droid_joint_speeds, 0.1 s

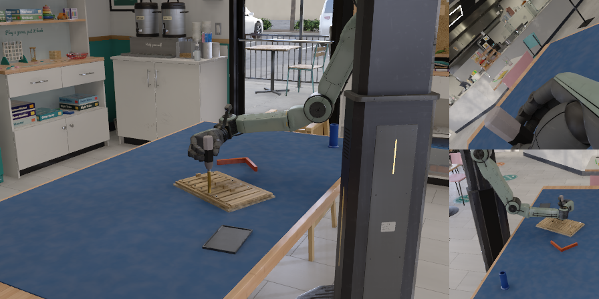R joints -66 16 65 80 -79 -9, 36 545 160, -98 -9 -19, -8 99 -9, 23, tips 18 35 148, 31 76 150, 10 78 150, -14 52 67. Torso joints 706. Base. Camera -1552 682 637, 95 -12 -28, -12 -99 -1

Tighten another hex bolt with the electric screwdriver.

[0.00, 0.00, 0.00, 0.00, 0.00, 0.00, 0.93, 0.000, 0.000, 0.000, 0.000, 0.000, 0.000, 0.000, 0.000, 0.000, 0.000, 0.000, 0.000, 0.000, 0.000, 0.000, 0.00]
